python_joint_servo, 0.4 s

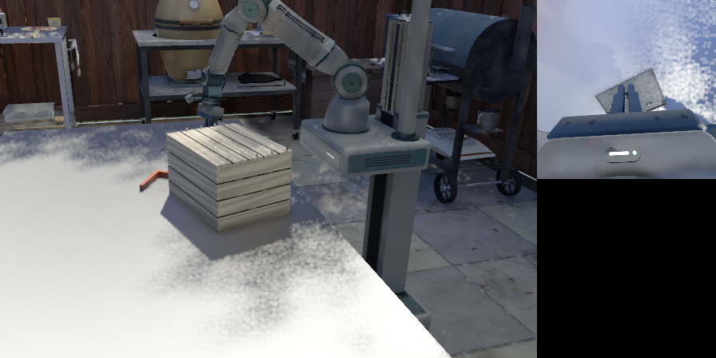R joints 19 48 -29 106 50 38 80, 462 -309 57, 12 7 -99, 32 -95 -3, 6. Torso joints 528. Base. Camera 855 1555 662, -30 -88 -37, -95 31 2
arm.servo_j([0.324, 0.841, -0.504, 1.858, 0.874, 0.664, 1.393])
arm.gripper.move(0.006)
torso.move(0.528)
base.move(0.000, 0.000, 0.000)

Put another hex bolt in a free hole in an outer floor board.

arm.servo_j([0.464, 0.698, -0.261, 1.942, 1.021, 0.769, 0.980])
arm.gripper.move(0.000)
torso.move(0.527)
